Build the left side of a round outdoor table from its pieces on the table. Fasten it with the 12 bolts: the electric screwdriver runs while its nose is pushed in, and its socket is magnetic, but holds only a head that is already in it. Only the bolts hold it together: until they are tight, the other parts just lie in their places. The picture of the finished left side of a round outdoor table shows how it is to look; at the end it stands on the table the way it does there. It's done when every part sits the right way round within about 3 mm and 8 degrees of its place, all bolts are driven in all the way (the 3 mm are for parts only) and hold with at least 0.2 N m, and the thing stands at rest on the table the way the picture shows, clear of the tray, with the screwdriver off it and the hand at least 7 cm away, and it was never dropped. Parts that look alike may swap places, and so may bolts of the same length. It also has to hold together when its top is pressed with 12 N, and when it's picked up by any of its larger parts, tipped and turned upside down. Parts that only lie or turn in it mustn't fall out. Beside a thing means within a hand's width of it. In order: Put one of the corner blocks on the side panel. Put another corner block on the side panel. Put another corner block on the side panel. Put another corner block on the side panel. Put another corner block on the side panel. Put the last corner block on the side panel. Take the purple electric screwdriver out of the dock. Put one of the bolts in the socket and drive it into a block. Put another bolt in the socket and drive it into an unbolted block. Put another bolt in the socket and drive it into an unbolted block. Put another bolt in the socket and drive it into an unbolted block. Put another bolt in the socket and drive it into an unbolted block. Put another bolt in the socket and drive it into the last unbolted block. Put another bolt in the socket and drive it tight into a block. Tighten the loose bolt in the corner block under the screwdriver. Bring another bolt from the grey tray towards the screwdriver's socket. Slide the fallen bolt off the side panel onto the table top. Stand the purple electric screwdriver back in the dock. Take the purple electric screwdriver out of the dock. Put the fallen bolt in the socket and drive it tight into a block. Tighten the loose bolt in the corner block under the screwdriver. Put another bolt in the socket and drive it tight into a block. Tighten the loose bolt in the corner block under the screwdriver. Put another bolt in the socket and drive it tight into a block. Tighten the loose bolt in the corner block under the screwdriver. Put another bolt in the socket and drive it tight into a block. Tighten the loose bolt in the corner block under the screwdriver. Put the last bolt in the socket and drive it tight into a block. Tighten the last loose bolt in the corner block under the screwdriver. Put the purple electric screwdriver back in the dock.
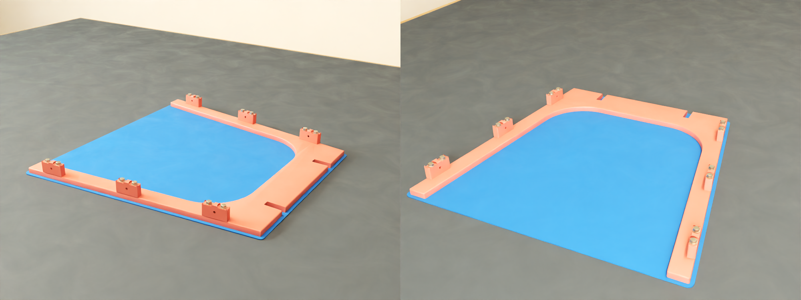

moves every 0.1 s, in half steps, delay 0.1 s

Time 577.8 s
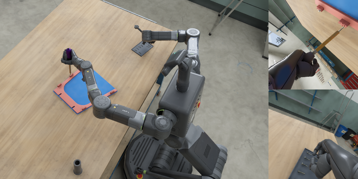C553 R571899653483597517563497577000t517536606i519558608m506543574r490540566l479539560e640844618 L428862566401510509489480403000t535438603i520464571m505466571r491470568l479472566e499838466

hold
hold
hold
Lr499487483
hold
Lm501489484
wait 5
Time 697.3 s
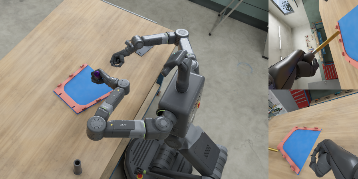C553 R514884571485559421414531540000t518541605i519554606m507545563r489543556l478542551e622848619 L478851521408538490521527406000t535438603i520464571m505466571r491471566l479471566e494832431

R458488435485462516500 L518518538529496487500m500490485r498486486
R469492449488470511500 L517530537513498493500
R478494464492478509500 L513526529
R487494474495488506500 L509518518m501490484
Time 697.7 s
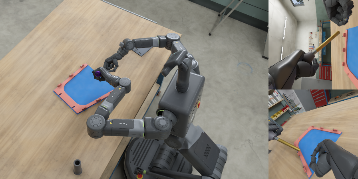C553 R506881558500550414404525514000t518541605i519554606m507545563r489543556l478542551e608855615 L480855528412547496526541413000t535438603i520464571m505466571r491471566l479471566e494838437

R493496484497494503500 L508510509
R498496490499496502500 L507504504
R499498494
R498498496 L503498500501500498500r499486486
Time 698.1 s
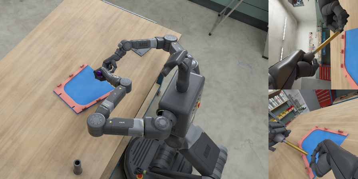C553 R505881556503549413403523509000t518541605i519554606m507545563r489543556l478542551e605858613 L481857530411546496526541412000t535438603i520464571m506466571r491471566l479471566e494841440

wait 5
Ll500490481
hold
Rt503515489 Lr498486487
hold
hold
